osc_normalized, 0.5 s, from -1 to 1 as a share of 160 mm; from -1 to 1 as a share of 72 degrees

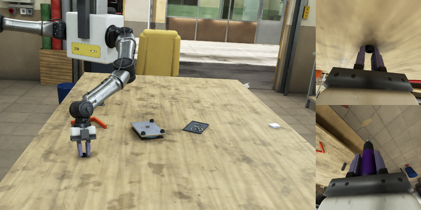R 481 -299 400, 0 1 -100, -4 -100 -1, 32. L 691 465 21, 23 25 -94, -76 65 -1, 19. Base. Camera 1667 1244 633, -86 -41 -31, -45 89 6

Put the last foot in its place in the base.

[0.000, 0.000, 0.000, 0.000, 0.000, 0.000, 1.00, -0.046, -0.044, 0.247, 0.000, 0.000, 0.000, 1.00, 0.000, 0.000, 0.000]
